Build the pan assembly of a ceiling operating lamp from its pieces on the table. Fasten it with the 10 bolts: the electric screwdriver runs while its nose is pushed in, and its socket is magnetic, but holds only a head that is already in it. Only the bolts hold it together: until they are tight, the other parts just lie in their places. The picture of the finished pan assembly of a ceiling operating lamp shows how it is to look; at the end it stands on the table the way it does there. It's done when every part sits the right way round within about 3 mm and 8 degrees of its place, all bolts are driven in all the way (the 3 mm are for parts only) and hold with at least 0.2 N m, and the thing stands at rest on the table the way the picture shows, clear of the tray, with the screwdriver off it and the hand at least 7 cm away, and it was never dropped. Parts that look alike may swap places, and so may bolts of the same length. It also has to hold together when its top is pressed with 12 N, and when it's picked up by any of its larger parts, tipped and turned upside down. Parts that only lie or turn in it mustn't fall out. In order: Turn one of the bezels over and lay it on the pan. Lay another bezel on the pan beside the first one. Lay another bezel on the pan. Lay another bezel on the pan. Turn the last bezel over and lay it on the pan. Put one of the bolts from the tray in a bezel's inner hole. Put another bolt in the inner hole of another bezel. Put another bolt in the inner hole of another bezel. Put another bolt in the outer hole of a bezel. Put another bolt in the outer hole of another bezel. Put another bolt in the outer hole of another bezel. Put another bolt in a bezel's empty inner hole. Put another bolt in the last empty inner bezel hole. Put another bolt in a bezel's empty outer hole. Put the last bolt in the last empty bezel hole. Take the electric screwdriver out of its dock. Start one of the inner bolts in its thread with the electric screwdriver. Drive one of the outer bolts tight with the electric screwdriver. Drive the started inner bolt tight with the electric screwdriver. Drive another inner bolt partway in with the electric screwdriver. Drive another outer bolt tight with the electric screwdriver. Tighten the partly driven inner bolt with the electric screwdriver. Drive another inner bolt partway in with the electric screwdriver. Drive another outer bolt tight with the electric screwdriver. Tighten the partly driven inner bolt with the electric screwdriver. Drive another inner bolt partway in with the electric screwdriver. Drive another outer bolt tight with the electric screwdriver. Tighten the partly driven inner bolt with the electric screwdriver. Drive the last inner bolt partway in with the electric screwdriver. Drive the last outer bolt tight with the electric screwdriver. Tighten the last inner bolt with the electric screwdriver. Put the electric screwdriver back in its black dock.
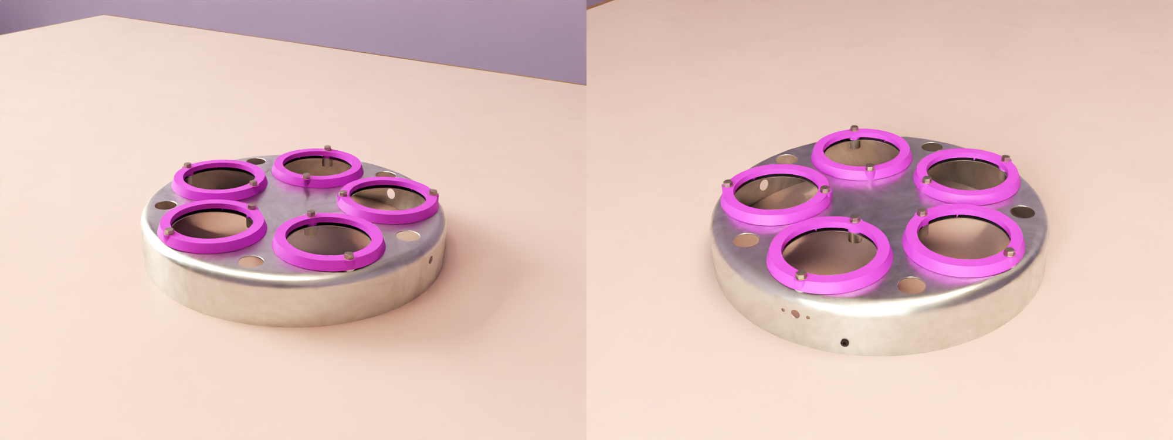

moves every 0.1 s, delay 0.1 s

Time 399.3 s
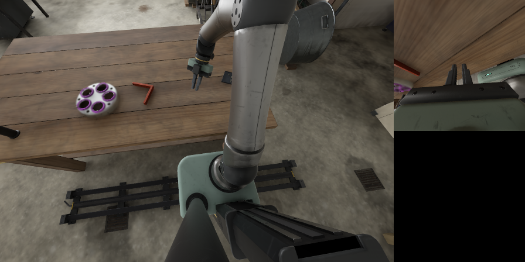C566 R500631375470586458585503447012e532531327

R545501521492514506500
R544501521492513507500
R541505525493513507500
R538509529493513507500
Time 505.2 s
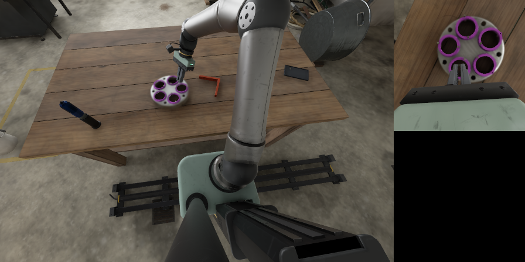C566 R478633388472590466430505571006e535541339

R484503538495480504500
R486505531495483503500
R488507525496486502500
R491510519497489501500
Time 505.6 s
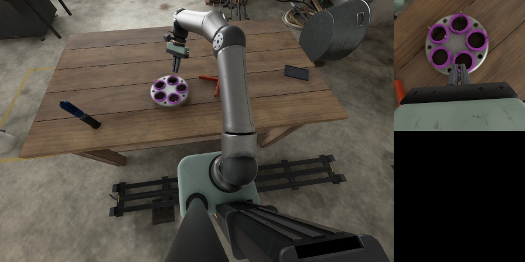C566 R471635405479585451411504545006e523567356

R495514512498494500500
R497513505499497500500
R499508502
R499505500
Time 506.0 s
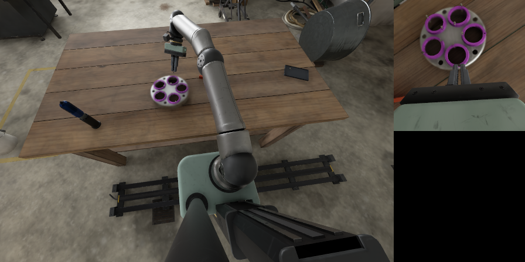C566 R469640411484583446406505535006e512586360

hold
hold
hold
hold
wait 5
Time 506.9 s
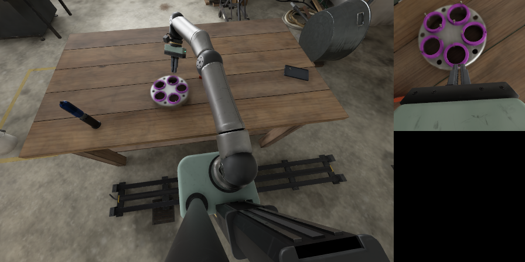C566 R469641411484583446406505535006e512586360

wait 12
R501501499
R501503497
R501505496
R501505497
R501504499
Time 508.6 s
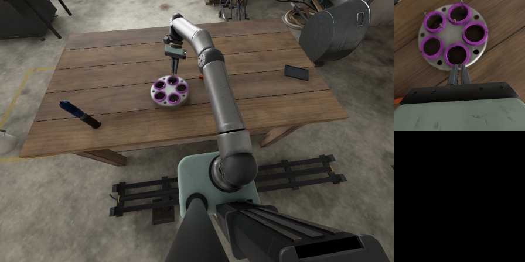C566 R469642410484583446406505535006e514584360

R500503499
hold
hold
hold
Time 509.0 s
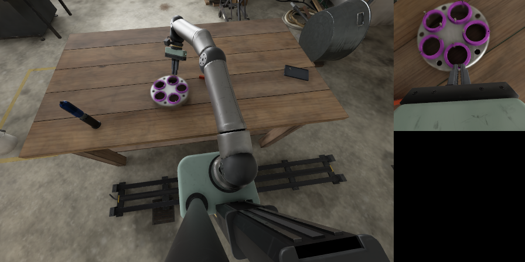C566 R469644409484583446406505535006e515583360

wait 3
R500500501
R500501501
R500503500
R500504499
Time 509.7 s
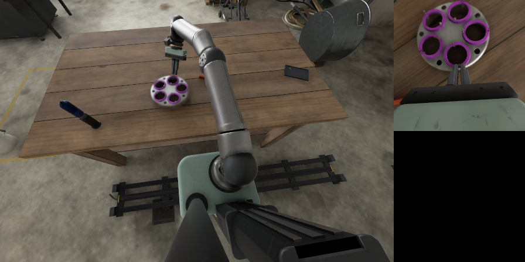C566 R469644410484583446406505535006e514584360

R500504499
R499503500
hold
hold
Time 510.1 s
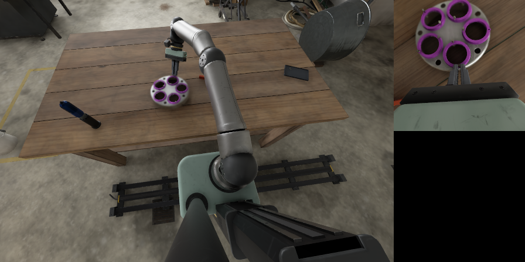C566 R469645410484583446406505535006e515584360

hold
hold
hold
hold
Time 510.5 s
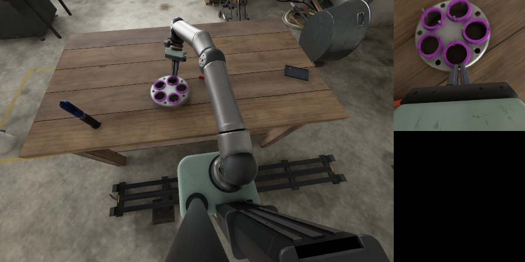C566 R469645410484583446406505535006e514584360

hold
R501499501
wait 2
R500500500
hold
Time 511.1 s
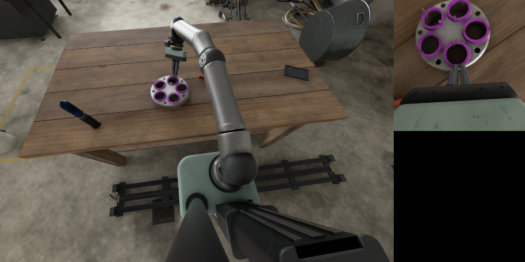C566 R469645410484583446406505535006e514585360

hold
hold
hold
hold
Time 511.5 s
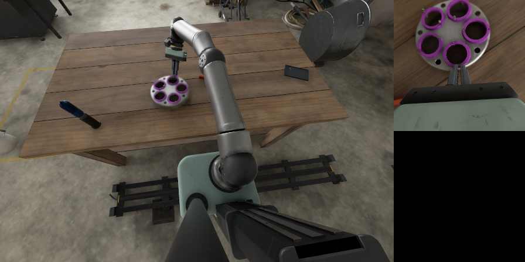C566 R469645410484583446406505535006e514585360

R499500501
R498500501
hold
R500500500
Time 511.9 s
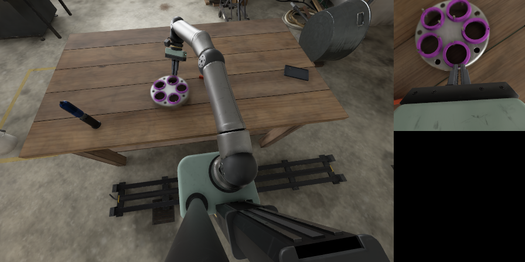C566 R469645410484583446406505535006e514585360

hold
hold
hold
hold
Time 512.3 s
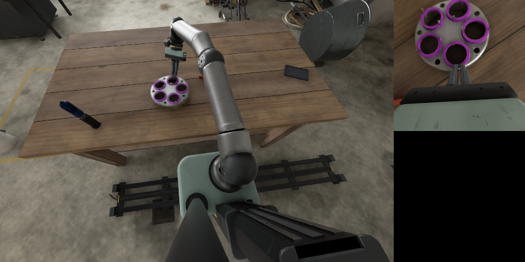C566 R469645410484583446406505535006e514585360

R500500500500500500515
R500500500500500500504
hold
hold
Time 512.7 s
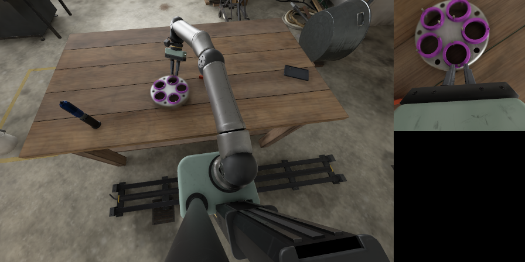C566 R469645410484583446406505535010e514585360

hold
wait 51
R500499500
R500497500
R500491500501500500500
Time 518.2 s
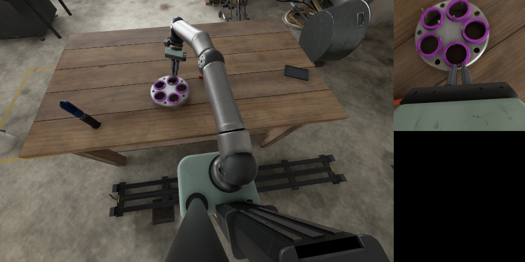C566 R469645410484583446406505535010e514585360

R500484500502500500500
R500478500507501498500
R500476499512501497500
R501477499516501496500
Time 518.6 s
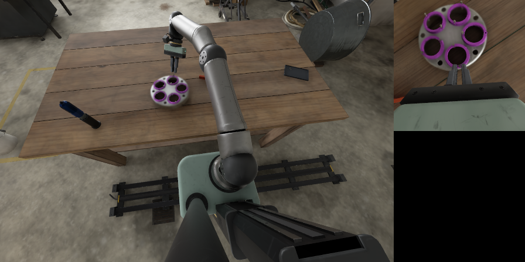C566 R469637410485587453407504536010e517572357

R501484501517501495500
R500490501512501496500
R500495501506501498500
R500498501503500500500
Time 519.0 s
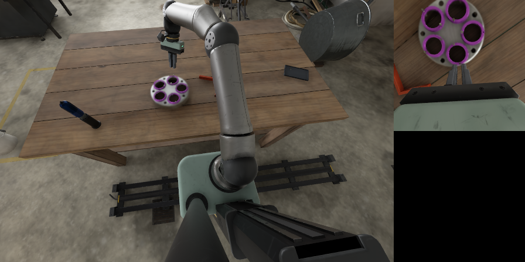C566 R469631410490595471407502538010e519559351

hold
hold
hold
hold
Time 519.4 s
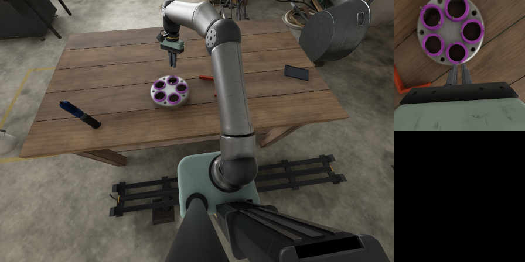C566 R469631410490596473407501537010e519558350

B500499500
B500492500
B500481500
B500469500
R501500500 B500459500
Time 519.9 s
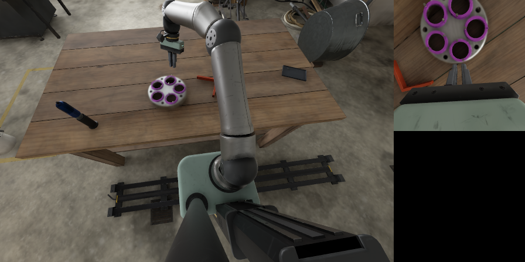C566 R469631410490596473407501537010e517558350

B500450501
B500443501
B500439501
B500436500
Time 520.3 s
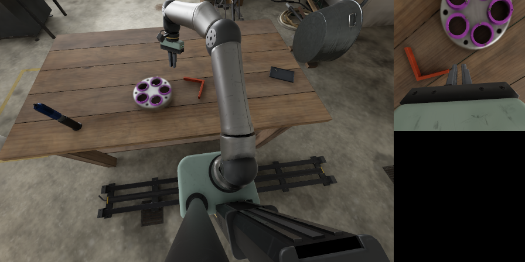C566 R469631410490596473407501537010e516558350

B500436500
B500438500
B500442501
B500447501
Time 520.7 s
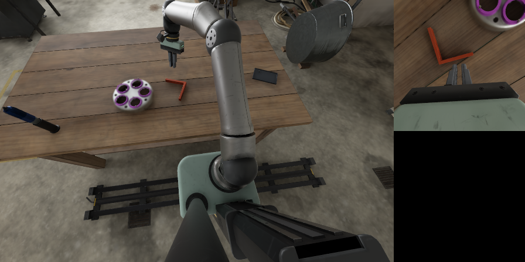C566 R469631410490596473407501537010e516558350

B500455500
B500465500
B500476500
B500488500
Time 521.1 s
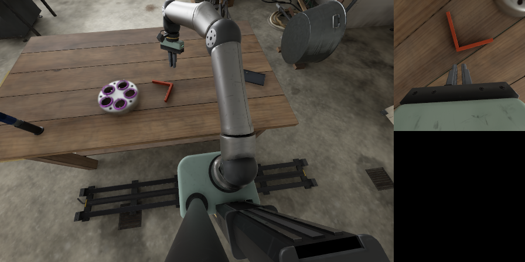C566 R469631410490596473407501537010e518558350

hold
hold
hold
hold
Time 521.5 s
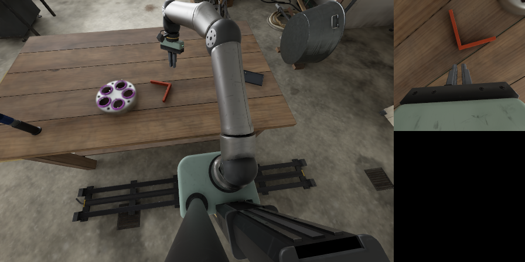C566 R469631410490596473407501537010e519558350

hold
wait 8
R501500500500501500500
R504500501500503500500
R511501502501506500504
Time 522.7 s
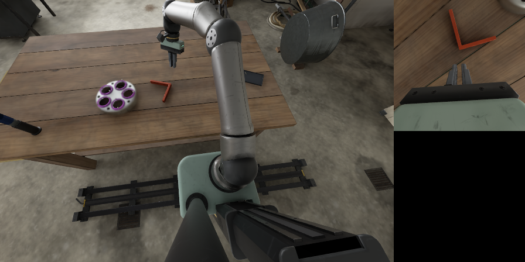C566 R469631410490596473408501539010e519558350

R522502504502513499500
R533503505502521498497
R541504506502526498500
R545505505503529498500
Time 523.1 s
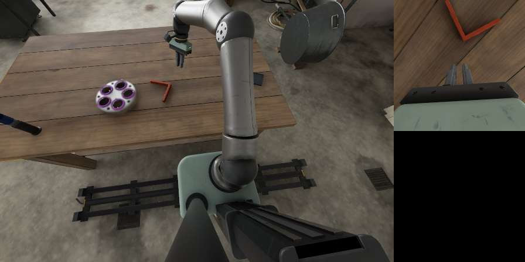C566 R480632411486597479420501560014e526553348

R549505505503530497500
R550503505502530497503
R550501505502530497500
R550500505501530496495
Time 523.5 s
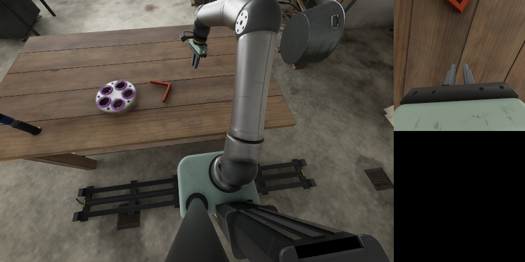C566 R501634413482598490455501589017e536544341

R550499506501530496500
R551498507501530496500
R553498505500530496500
R553500505499530496500
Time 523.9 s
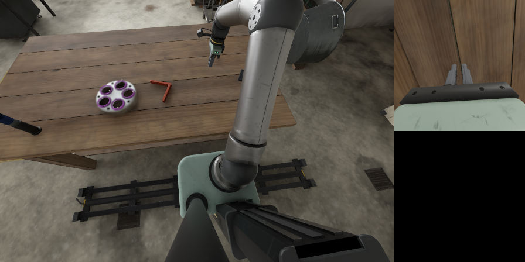C566 R523633415485599500500500600012e541538335

R552501507499530496500
R550502507499530496500
R548505505498529496500
R547507504498529496500
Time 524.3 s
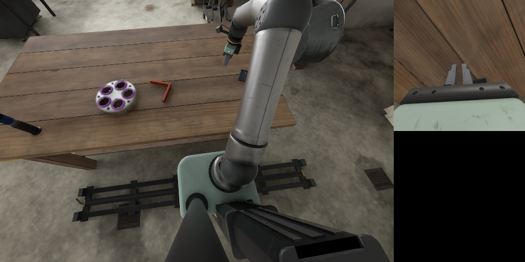C566 R547634417492600503550501587012e545538335

R548511506498529497500
R548514506497528497500
R547515506497527497500
R541517505498525498500
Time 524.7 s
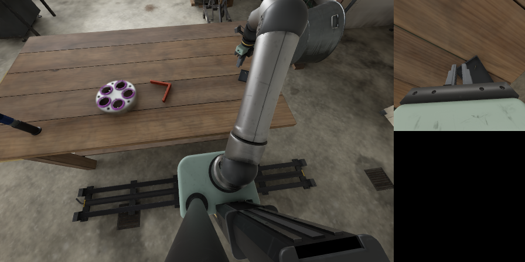C566 R566639420498600501582501558012e549545340

R533519505498520499500
R523520504499514499500
R511520502499507499500
R503516501
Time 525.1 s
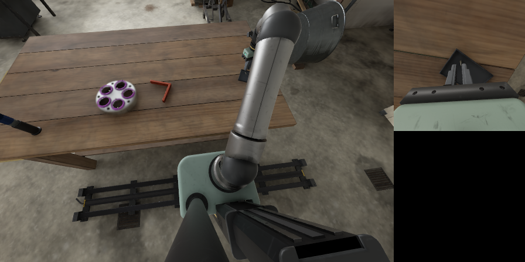C566 R576647422499600499592501538012e553551345

R500510501
R500505500
hold
R500500500
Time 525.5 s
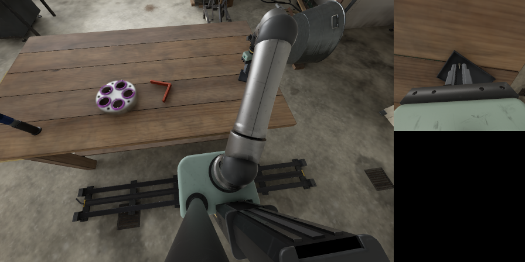C566 R577651422499600499593501538012e553554346

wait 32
R500501500
R500504500
R500506499
R501507500
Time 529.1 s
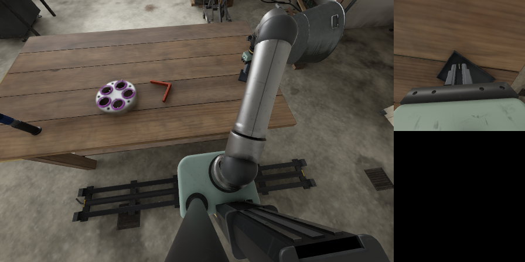C566 R577652422499600499593501538012e553554347

R501507500
R500506500
R500504499
hold
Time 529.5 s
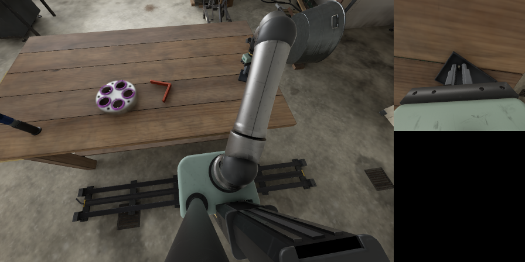C566 R577654422499600499593501538012e553555347

hold
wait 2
R500502500500500500497
hold
R500502500500500500497
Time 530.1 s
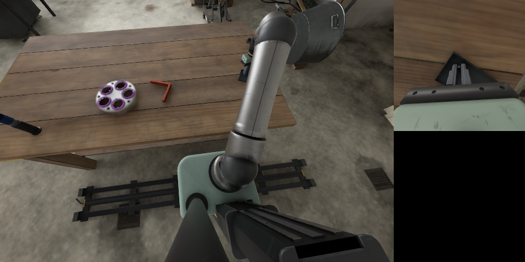C566 R577654422499600499593501538008e554555347

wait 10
R500500500
R501498500
R501493499500499500500
R500488499500496500500
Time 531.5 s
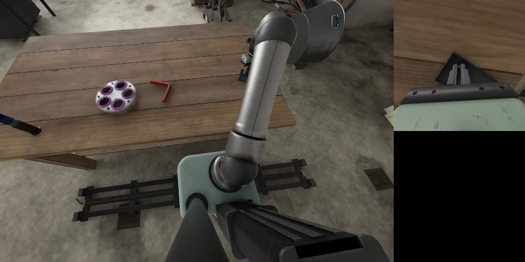C566 R577654422499600499593501538006e554555347

R499490499500488500500
R499494498500479500500
R498498497500474500500
R497501496500473500500
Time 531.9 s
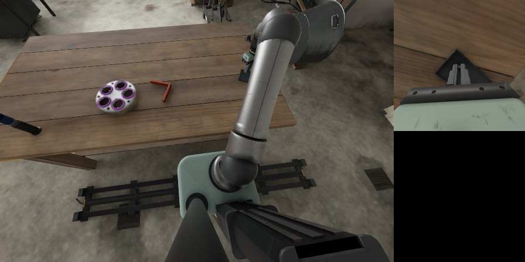C566 R577650421499600499584501554006e555553345

R498505497500479500500
R498508498500487500500
R499509499500493500500
R500508500
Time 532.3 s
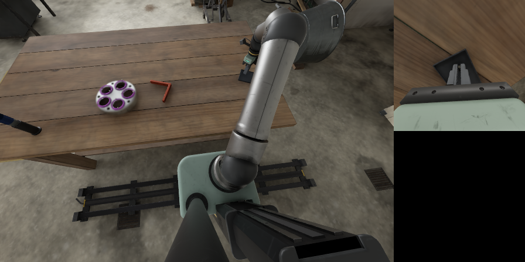C566 R577653419500600499562501578006e557552344

R500506500
R500504500
hold
R500502500
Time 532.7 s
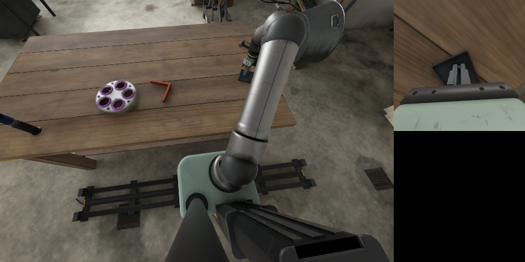C566 R577654419500600499561501579006e557553345

hold
hold
hold
R500502500500500500506
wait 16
R500500500
R499496500
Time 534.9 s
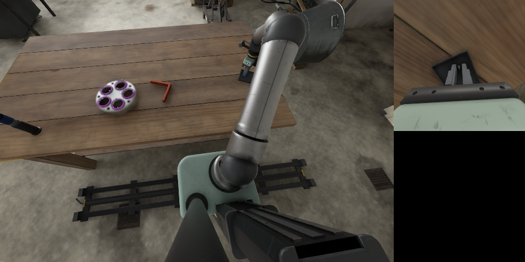C566 R577654419500600499561501579012e557553345

R499488500499500499500
R498482500497500497500
R498481501493500492500
R499483502488500485500
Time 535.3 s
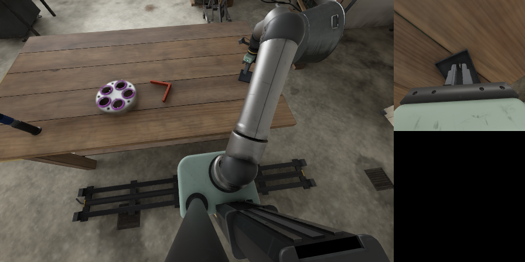C566 R576648420506600493561502579012e553552345

R499488502484500479500
R499493502481500476500
R498495503479500474500
R498496503479500473500
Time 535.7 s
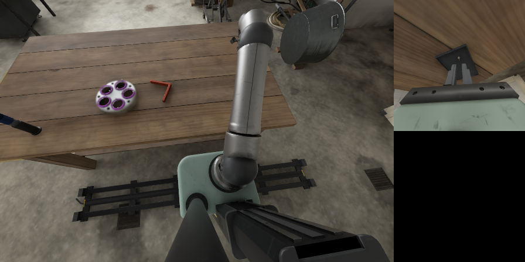C566 R576643421538587468562502578012e540567356

R497497502479499474500
R497500501481499477500
R499506499486500482500
R502511497491500488500
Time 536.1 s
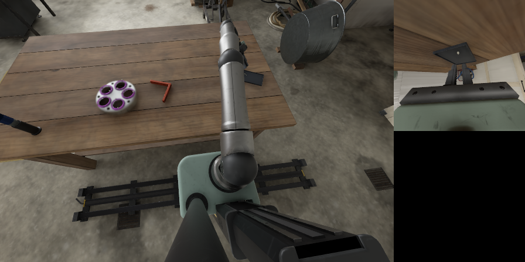C566 R574642421561561450562502578012e533588363

R504514496495500494500
R504514496498500497500
R503510497499500499500
R502506499
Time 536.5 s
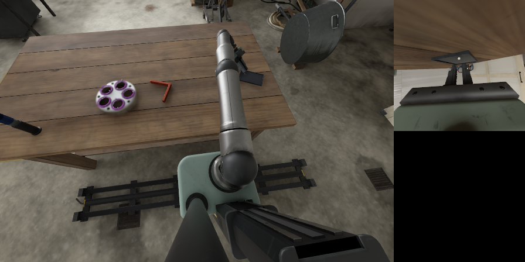C566 R576648420566552446562502578012e532599365

R501503499
hold
hold
hold
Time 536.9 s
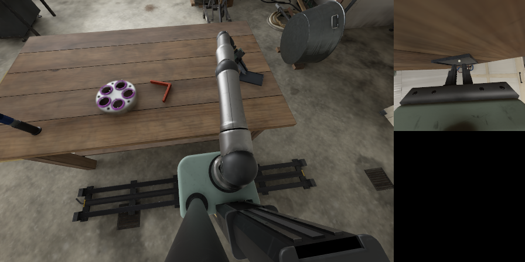C566 R576649420566552446562502578012e532600365

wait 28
R501501500
R502503499500501500500
R502505499
R502506500500501500500
R501506500
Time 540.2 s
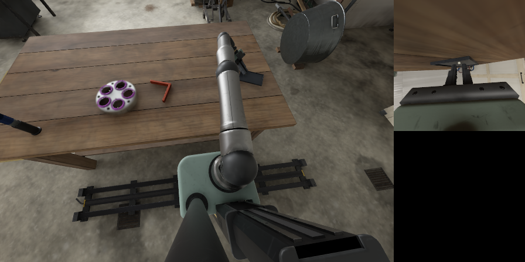C566 R577650420565552445563502577012e533602365

R501505500
R500503500
hold
hold
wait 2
